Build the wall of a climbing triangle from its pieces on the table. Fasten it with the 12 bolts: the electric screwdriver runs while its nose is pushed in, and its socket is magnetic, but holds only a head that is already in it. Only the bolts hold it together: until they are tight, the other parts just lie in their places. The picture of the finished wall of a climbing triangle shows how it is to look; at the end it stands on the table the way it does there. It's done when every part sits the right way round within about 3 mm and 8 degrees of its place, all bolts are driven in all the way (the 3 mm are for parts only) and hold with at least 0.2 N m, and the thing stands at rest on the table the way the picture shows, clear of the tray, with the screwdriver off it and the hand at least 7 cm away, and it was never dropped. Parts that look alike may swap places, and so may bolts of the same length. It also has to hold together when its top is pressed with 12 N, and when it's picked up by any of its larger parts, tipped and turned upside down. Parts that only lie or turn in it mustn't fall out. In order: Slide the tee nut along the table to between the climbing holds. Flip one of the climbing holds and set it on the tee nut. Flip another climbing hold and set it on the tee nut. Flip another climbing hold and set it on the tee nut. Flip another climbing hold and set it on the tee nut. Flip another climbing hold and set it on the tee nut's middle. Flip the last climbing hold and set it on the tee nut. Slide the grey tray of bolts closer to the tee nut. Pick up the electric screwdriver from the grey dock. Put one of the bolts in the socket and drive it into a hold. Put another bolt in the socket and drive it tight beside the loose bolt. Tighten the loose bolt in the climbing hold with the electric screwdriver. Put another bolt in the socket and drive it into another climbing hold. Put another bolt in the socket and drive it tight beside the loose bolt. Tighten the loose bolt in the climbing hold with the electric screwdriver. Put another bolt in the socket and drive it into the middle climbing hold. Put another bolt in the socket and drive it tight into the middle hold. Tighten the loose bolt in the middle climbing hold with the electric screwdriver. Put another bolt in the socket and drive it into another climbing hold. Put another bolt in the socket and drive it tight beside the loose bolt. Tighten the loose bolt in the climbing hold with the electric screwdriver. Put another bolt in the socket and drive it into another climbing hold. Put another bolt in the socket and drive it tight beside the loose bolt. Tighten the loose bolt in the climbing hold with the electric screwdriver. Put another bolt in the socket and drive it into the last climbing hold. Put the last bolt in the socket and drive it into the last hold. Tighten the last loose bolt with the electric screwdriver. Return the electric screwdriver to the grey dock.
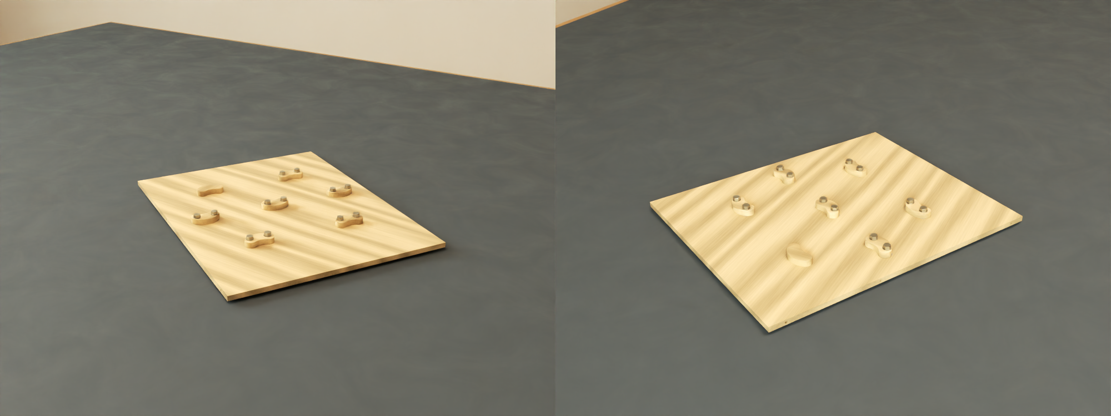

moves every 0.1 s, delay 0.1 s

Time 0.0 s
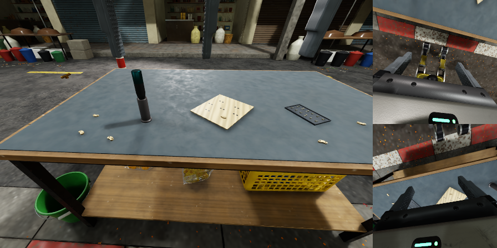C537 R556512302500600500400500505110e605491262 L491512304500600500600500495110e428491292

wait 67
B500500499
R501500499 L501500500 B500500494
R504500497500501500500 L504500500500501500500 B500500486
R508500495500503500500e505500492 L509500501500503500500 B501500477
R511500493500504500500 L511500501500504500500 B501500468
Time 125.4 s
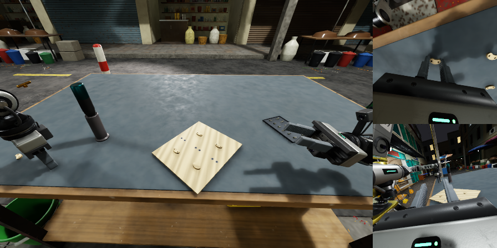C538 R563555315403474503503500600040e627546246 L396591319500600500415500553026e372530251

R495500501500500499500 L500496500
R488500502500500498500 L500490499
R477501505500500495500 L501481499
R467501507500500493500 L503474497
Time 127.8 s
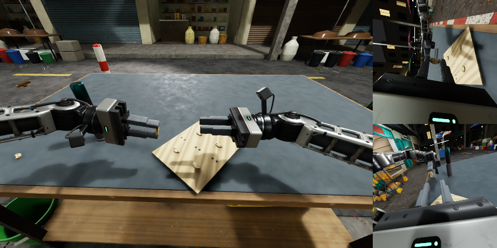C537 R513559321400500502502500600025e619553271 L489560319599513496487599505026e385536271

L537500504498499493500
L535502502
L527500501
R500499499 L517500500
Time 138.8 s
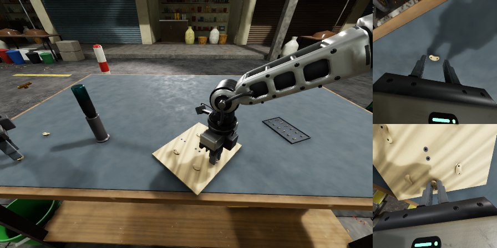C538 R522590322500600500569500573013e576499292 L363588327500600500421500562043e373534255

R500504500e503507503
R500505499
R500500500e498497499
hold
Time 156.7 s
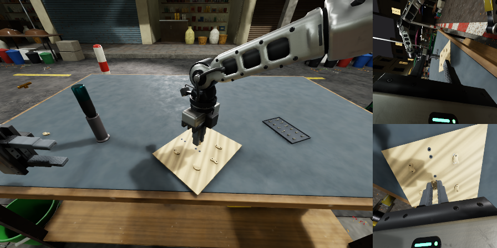C537 R514583334498600500568501573013e568497294 L434560303599510498490599502045e375529236

R500513501 L456511524505498522500
R500507500 L459512531505498524500
L461512536506498526503
L461513539506498527500
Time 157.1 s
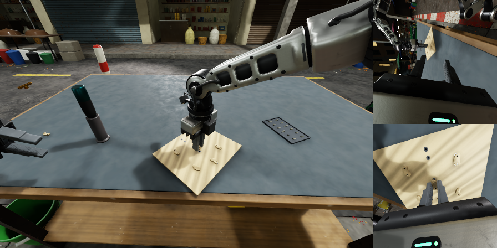C538 R510588333500600500569500572013e562501296 L410564312591541502459591509046e370531239

L461513540506497527494
L461512539507497528500
L460512539507498528500e508506532
L459511539506498528500
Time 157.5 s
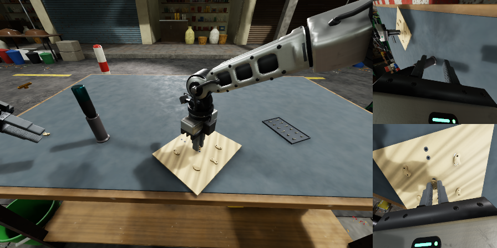C538 R510588333500600500569500572013e562501296 L393570328568572511427567514042e372538251

L459511540506498528500
R500501500 L459511540506498528500
L459510541507499528500
L461512539506499527500
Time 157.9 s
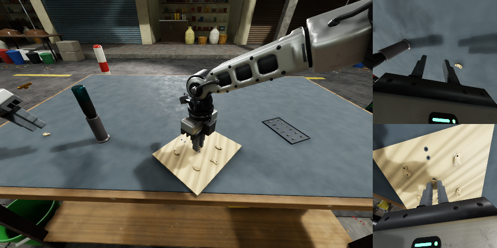C538 R510588333500600500569500572013e562501296 L376574344535592519407532516042e377539265

L465515535505498525500
L476520525504499518500
L487525514503500510500
L494523507
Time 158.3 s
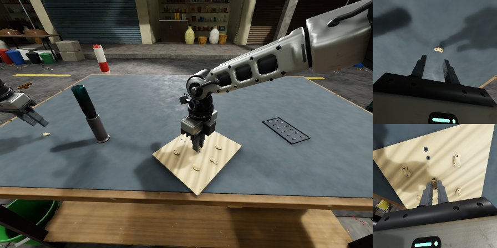C538 R510588333500600500569500572013e562501296 L363582356507597524401503516042e383539275

L498516503501500502500
L500508501
L500503500
hold
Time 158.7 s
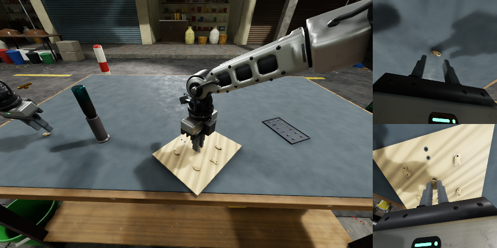C538 R510588333500600500569500572013e562501296 L362588357504597526401500516042e383541275

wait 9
R500502500
R500505500
R500506500
R500505500
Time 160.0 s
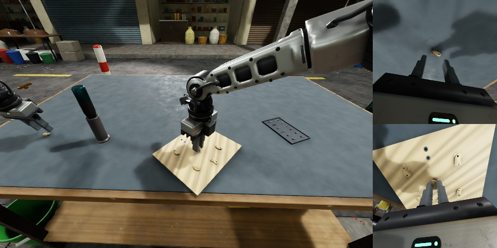C538 R510589333500600500569500572013e562502296 L362588357504597526401500516042e383542275

R500504500
R500504499
R500504499
R500504500
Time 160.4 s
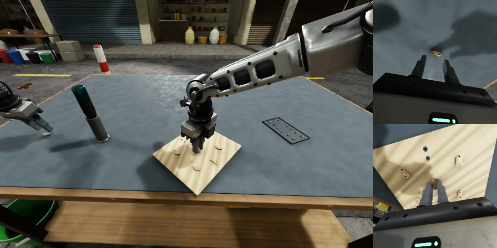C538 R510591333500600500569500572013e562502296 L362588357504597526401500516042e383542275

R500505500
R500500500
hold
hold
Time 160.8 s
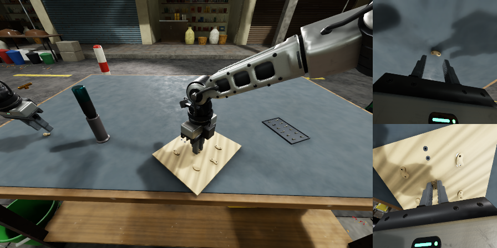C538 R510592333500600500569500572013e562503297 L362588358504597526401500516042e383542275

hold
hold
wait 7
R500500500500500500515
R500500500500500500511
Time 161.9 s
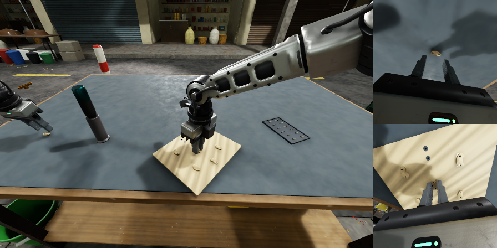C538 R510591333500600500569500572013e562503297 L362588357504597526401500516042e383542275

hold
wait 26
L500501500
L500503501
L500505501
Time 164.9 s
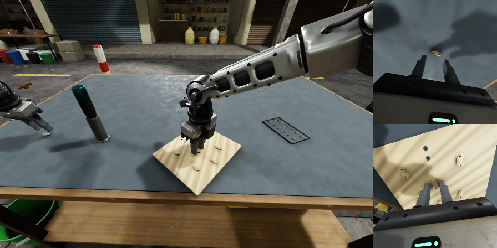C538 R510591333500600500569500572024e562503297 L362588357504597526401500516042e383542275

L500506501
L500505500
L501505501
L500505501
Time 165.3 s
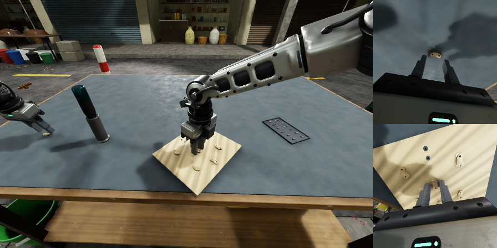C538 R510591333500600500569500572024e562503297 L362590358504597526401500516042e383542275

L501505501
L501505501
L500505501
L499505500
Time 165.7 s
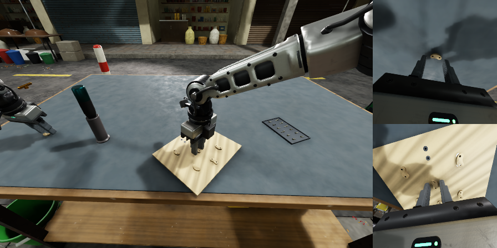C538 R510591333500600500569500572024e562503297 L363592358504597526401500516042e384543276

L500504500
L500505500
hold
L500501500
hold
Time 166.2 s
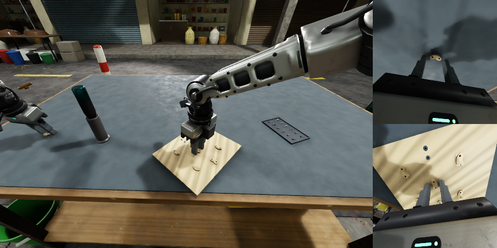C538 R510591333500600500569500572024e562503297 L362593358504596526401500516042e383543276

hold
hold
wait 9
L500501500500500500460
hold
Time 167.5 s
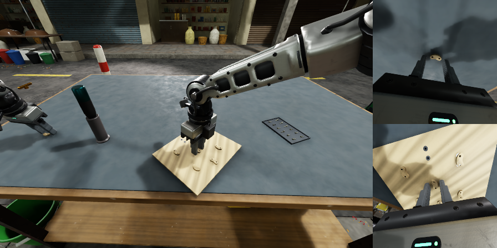C538 R510591333500600500569500572024e562503297 L362593358504597526401500516042e384543276

hold
L500501500
hold
R500496500 L500497500
R500490500 L500492500
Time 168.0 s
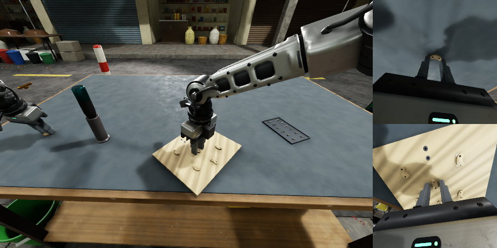C538 R510591333500600500569500572024e562503297 L362593358504597526401500516026e384543276

R501481500500498503500 L501483499
R502473499501496508505 L502476498
R505473495502492518500 L511474491
R507477492503488528497 L523478483
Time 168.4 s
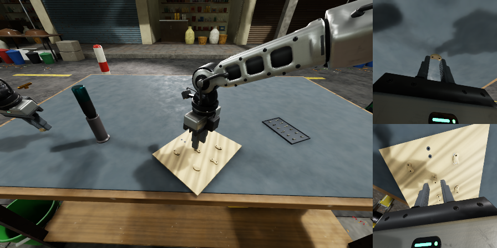C538 R510582333492600501566505575029e567500294 L364585357504597526401500516026e383541275

R510481491505485533500 L533484475
R510484492507485534500 L537489472
R509485492508486534500 L538493470
R510483493510487534500 L538493470
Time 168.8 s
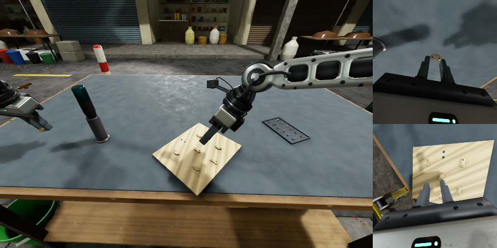C538 R514574329446584502541524588026e596509287 L377579347503596526401499516026e376539263

R512482493512489534500 L538492469
R513482492514490534500e534547468 L538490469
R512481492515492533500 L538490469e495492482
R509480492515494533500 L538491470
